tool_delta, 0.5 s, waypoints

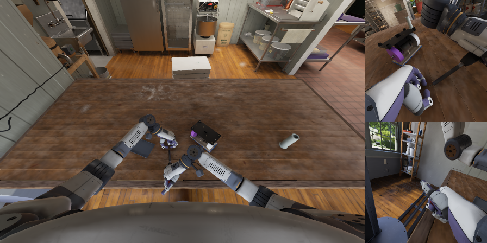R -62 682 116, -16 86 -48, -94 -28 -19, 0, tips 67 94 80, 22 39 73, 5 32 59, -11 30 56, -28 38 69. L -81 699 334, 3 94 -35, -100 0 -9, 4, tips 18 -33 106, 18 -60 107, 6 -43 68, -10 -41 60, -22 -40 55. Base. Head 0 52. Camera 698, 0 79 61, 100 0 0

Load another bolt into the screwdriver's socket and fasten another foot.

R511502499500500500500t496502500i500501498m500502499r500501498l499500498 L500500494500500499501t500499501i499500500m500500504r500500506l501501505 B500500500 E496497
